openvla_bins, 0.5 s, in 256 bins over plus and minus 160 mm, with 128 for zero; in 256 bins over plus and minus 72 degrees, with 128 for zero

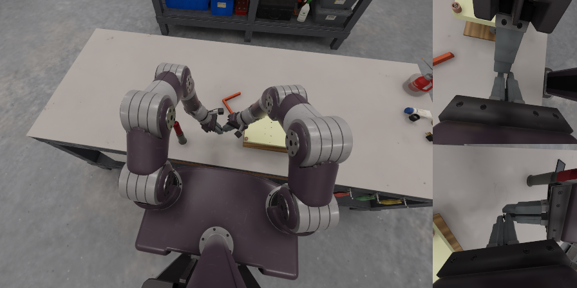R 49 -80 920, -56 25 79, -82 -34 -47, 5. L 20 -69 933, 55 42 72, -16 90 -40, 8. Base. Camera 940, 0 -40 -92

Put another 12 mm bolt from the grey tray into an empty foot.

150 126 109 127 136 125 0 99 110 99 133 125 134 25 128 128 128
